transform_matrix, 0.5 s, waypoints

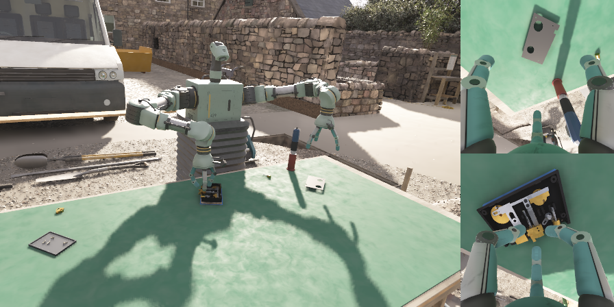R 467 -264 52, 5 1 -100, 19 -98 0, 39, tips 0 -30 146, 22 11 146, -25 13 145. L 539 329 199, -1 0 -100, 0 -100 0, 142, tips 0 82 147, 71 -41 147, -71 -41 147. Base. Camera 1523 -789 650, -80 49 -35, 50 86 7
right matrix: 0.981 0.186 0.048 0.467 0.186 -0.983 0.013 -0.264 0.050 -0.003 -0.999 0.052; gripper: 0.039; thumb: 0.000 -0.030 0.146; index: 0.022 0.011 0.146; middle: -0.025 0.013 0.145
left matrix: 1.000 0.003 -0.006 0.539 0.003 -1.000 0.000 0.329 -0.006 0.000 -1.000 0.199; gripper: 0.142; thumb: 0.000 0.082 0.147; index: 0.071 -0.041 0.147; middle: -0.071 -0.041 0.147
base: 0.000 0.000 0.000

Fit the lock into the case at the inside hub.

right matrix: 0.981 0.186 0.047 0.467 0.186 -0.982 0.012 -0.264 0.049 -0.003 -0.999 0.067; gripper: 0.044; index: 0.026 0.015 0.147; middle: -0.026 0.014 0.146
left matrix: 1.000 0.003 -0.005 0.540 0.003 -1.000 0.001 0.329 -0.005 -0.001 -1.000 0.199
